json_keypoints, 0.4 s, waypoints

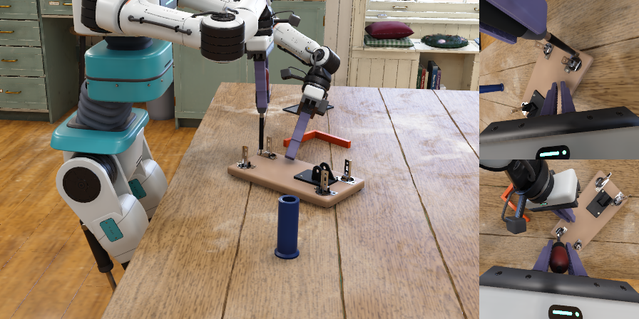R 395 -82 168, 7 -1 -100, -8 -100 0, 32. L 470 -122 44, -29 -51 -81, -8 86 -51, 9. Base. Camera 485 -1640 619, -9 93 -36, 100 10 1
{"right": {"points": [386.4, -81.1, 287.8, 397.6, -56.1, 168.1, 393.2, -108.1, 168.2]}, "left": {"points": [505.1, -61.4, 141.0, 468.6, -109.6, 36.3, 470.9, -134.5, 51.0]}, "base": [0.0, 0.0, 0.000]}

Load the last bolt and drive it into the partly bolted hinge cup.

{"right": {"points": [388.6, -83.9, 287.8, 398.0, -75.0, 168.1, 396.3, -95.0, 168.2]}, "left": {"points": [505.2, -61.7, 138.7, 469.0, -109.6, 33.8, 471.2, -135.1, 48.8]}, "base": [-0.2, 0.0, 0.000]}
